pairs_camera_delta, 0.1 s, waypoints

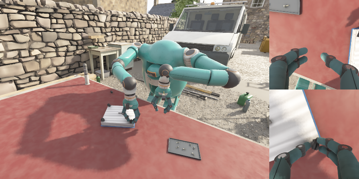R -22 179 796, 2 90 44, 93 14 -33, 16, tips 0 -17 146, 12 14 146, -12 18 146. L 156 117 790, -2 90 43, -98 -11 19, 30, tips 0 24 145, 12 -23 146, -12 -23 147. Base. Camera 1312, 2 -90 -43

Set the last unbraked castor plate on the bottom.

R: position x=-1 y=+0 z=+0 grip=+6 thumb thumb_x=+0 thumb_y=-4 thumb_z=+0 index index_x=+0 index_y=+5 index_z=+0 middle middle_x=+0 middle_y=+2 middle_z=+0 | L: position x=+1 y=+0 z=-1 rotation rx=+0.2 ry=-0.2 rz=+0.0 grip=+1 thumb thumb_x=+0 thumb_y=+0 thumb_z=+0 index index_x=+0 index_y=+0 index_z=+1 middle middle_x=+0 middle_y=+0 middle_z=+0 | base forward=-1 left=+0 turn_left=+0.0
